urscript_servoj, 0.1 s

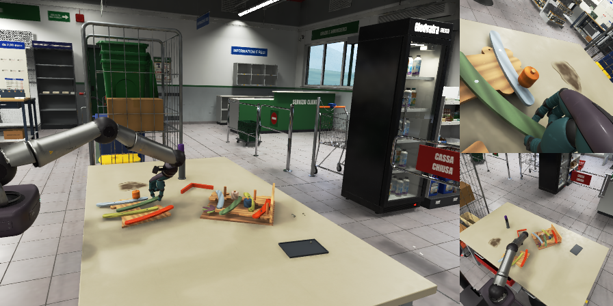R joints -21 75 -1 40 38 77 -115, 597 324 28, -1 0 -100, -55 83 1, 10, tips 16 29 124, 17 64 124, 7 44 64, -10 41 57, -21 41 52. Torso joints 643. Base. Camera 364 -1121 573, 37 90 -22, 93 -38 3
servoj([-0.3714, 1.3159, -0.0096, 0.6967, 0.6579, 1.3500, -2.0091])
rq_move(229)
set_thumb([0.016, 0.029, 0.124])
set_index([0.017, 0.064, 0.124])
set_middle([0.007, 0.044, 0.064])
set_ring([-0.010, 0.041, 0.057])
set_little([-0.021, 0.041, 0.052])
set_torso([0.643])
set_base([0.000, 0.000, 0.0000])

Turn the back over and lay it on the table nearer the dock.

servoj([-0.3723, 1.2674, -0.0089, 0.7247, 0.6509, 1.3658, -1.9968])
rq_move(255)
set_thumb([0.018, 0.060, 0.112])
set_index([0.021, 0.035, 0.112])
set_middle([0.007, 0.045, 0.063])
set_ring([-0.011, 0.042, 0.056])
